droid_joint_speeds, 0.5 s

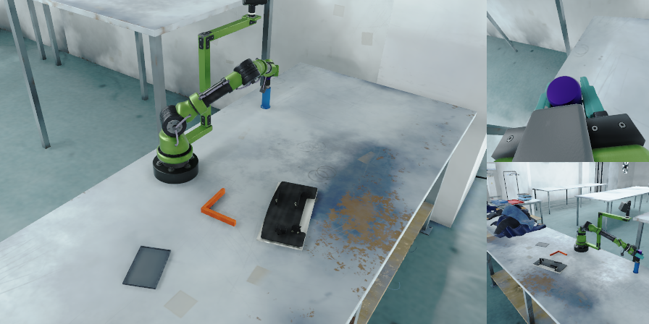R joints -51 58 55 79 3 13 -63, -34 670 165, -47 75 -47, 85 53 0, 42. Camera 996 -1009 1005, -47 68 -56, 81 58 3

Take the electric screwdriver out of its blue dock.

[-0.01, -0.10, -0.02, -0.03, 0.01, 0.09, 0.04, 0.66]
